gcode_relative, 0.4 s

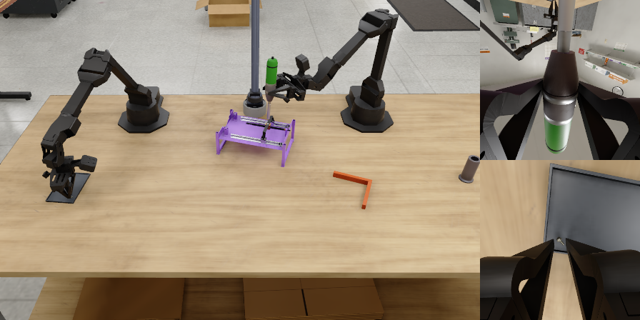R 540 -622 23, 1 0 -100, -99 -12 -1, 15. L 276 39 262, 45 -88 13, 89 45 0, 36. Camera 1519 -42 956, -78 -1 -63, -1 100 -1

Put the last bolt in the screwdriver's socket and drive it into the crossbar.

T1 G91 G1 X-0.3 Y0.1 Z-6.3 A-0.2 B-0.6 C0.0 S14.9
T2 G91 G1 X0.0 Y0.0 Z0.0 A0.0 B0.0 C0.0 S26.0
